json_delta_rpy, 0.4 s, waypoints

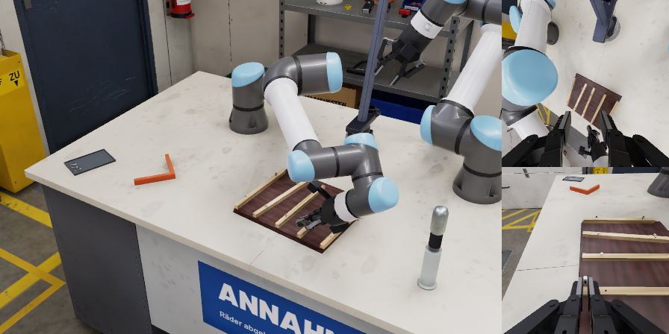R 553 79 71, -8 -76 -64, -100 10 0, 6. L 209 143 386, 13 -48 -87, -23 84 -50, 42. Camera 1658 631 1026, -71 -46 -54, -54 84 -2

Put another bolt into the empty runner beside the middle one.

{"right": {"position": {"x": -7.9, "y": 14.1, "z": -13.5}, "rotation": {"roll": -1.2, "pitch": 0.1, "yaw": 0.1}, "grip": 0.05}, "left": {"position": {"x": 0.0, "y": 0.3, "z": 0.0}, "rotation": {"roll": -0.1, "pitch": 0.0, "yaw": 0.0}}}
